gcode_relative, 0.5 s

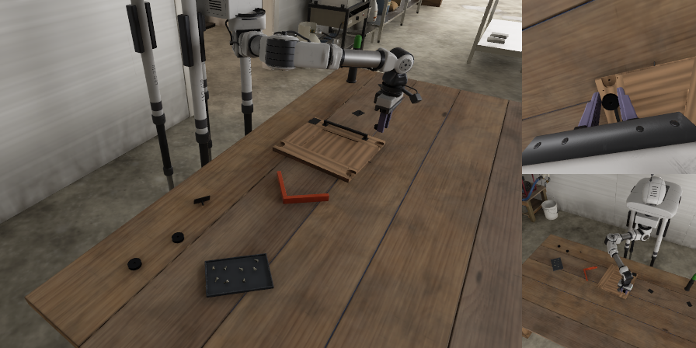R 785 22 83, -1 0 -100, -7 -100 0, 29. Base. Camera 1027 -1084 672, -44 66 -60, 83 56 0

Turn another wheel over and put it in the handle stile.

G91 G1 X23.0 Y-3.0 Z-40.1 A0.0 B0.0 C0.0 S27.2
